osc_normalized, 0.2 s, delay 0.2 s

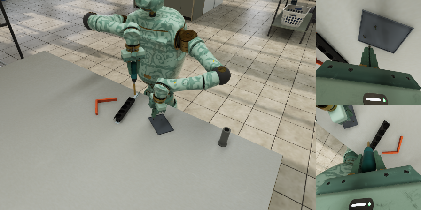R 406 89 280, 0 0 -100, 82 -57 0, 32. L 436 242 69, 2 -22 -98, 51 84 -18, 2. Base. Camera 1184 724 866, -66 -41 -63, -54 84 3

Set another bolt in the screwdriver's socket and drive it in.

[0.000, 0.000, 0.000, 0.000, 0.000, 0.000, 0.60, -0.028, -0.100, 0.005, -0.270, 0.202, 0.419, 1.00, 0.000, 0.000, 0.000]
